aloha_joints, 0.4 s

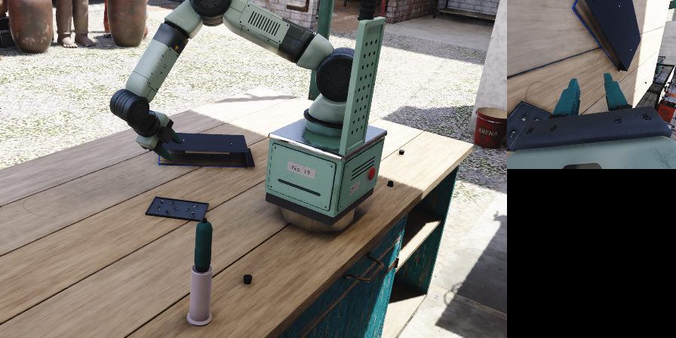R joints -21 63 30 94 121 -81 80, 393 149 876, 2 -72 -70, 5 -69 72, 42. Camera -594 1245 1478, 50 -77 -40, -82 -57 8
[-0.362, 1.101, 0.518, 1.638, 2.117, -1.422, 1.391, 0.45]

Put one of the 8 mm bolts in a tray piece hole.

[-0.264, 1.044, 0.652, 1.761, 2.126, -1.174, 1.481, 0.45]
